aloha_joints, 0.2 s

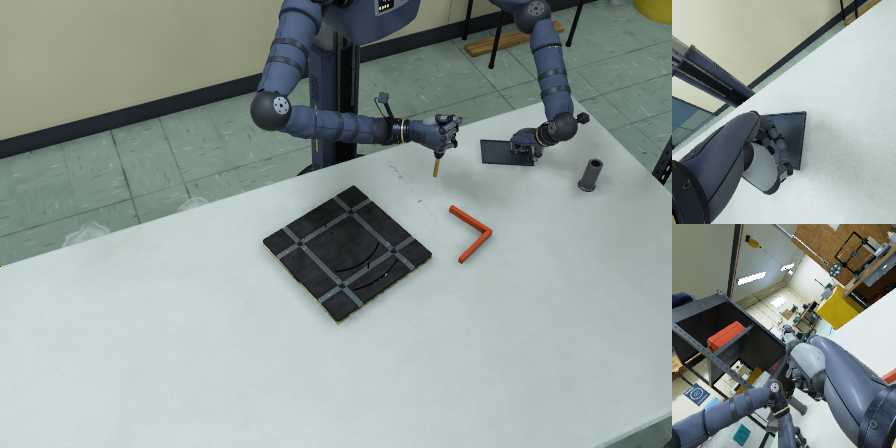R joints 59 55 -108 117 98 54 43, 475 -71 270, 26 96 12, 94 -28 18, 0, tips 54 100 78, 22 35 62, 5 30 59, -12 27 53, -27 39 71. L joints 72 11 -114 40 -69 91 18, 528 185 10, 5 -1 -100, 99 -15 5, 0, tips 18 -40 106, 19 -53 108, 6 -43 68, -10 -41 60, -21 -40 54. Torso joints 738. Base. Camera 1246 -1119 1369, -49 41 -77, 64 77 0
[1.253, 0.197, -1.988, 0.697, -1.200, 1.592, 0.312, 0.00, 0.018, -0.040, 0.106, 0.019, -0.053, 0.108, 0.006, -0.043, 0.068, -0.010, -0.041, 0.060, -0.021, -0.040, 0.054, 1.031, 0.952, -1.887, 2.038, 1.719, 0.941, 0.755, 0.00, 0.054, 0.100, 0.078, 0.022, 0.035, 0.062, 0.005, 0.030, 0.059, -0.012, 0.027, 0.053, -0.027, 0.039, 0.071, 0.738, 0.000, 0.000, 0.000]

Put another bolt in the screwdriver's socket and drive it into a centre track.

[1.258, 0.229, -1.970, 0.731, -1.181, 1.583, 0.321, 0.00, 0.018, -0.041, 0.106, 0.020, -0.050, 0.106, 0.006, -0.043, 0.067, -0.010, -0.041, 0.060, -0.021, -0.040, 0.054, 1.033, 0.953, -1.887, 2.043, 1.724, 0.937, 0.748, 0.00, 0.054, 0.100, 0.078, 0.022, 0.036, 0.061, 0.005, 0.032, 0.059, -0.011, 0.028, 0.051, -0.028, 0.040, 0.069, 0.738, 0.000, 0.000, 0.000]
